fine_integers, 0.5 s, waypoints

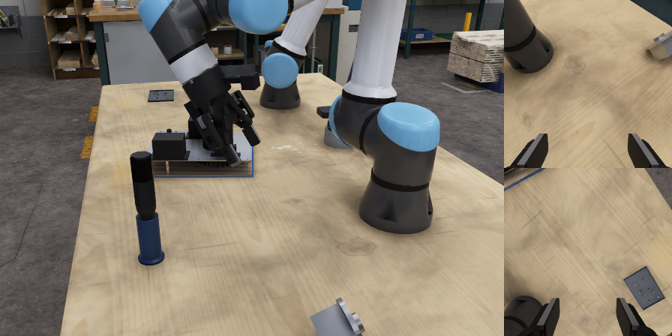R 399 -391 303, -1 -1 -100, 78 -63 0, 60. L 389 427 190, -45 27 -85, 61 79 -7, 80. Camera 562 1199 510, -22 -88 -41, -97 24 0
39864,-39080,30285,28334,13521,-163,5982,38950,42651,18993,-8633,-24515,-1449,8014

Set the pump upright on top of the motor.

39878,-39080,30287,28327,13514,-184,5982,38353,62737,18579,-2779,-23377,-797,8014
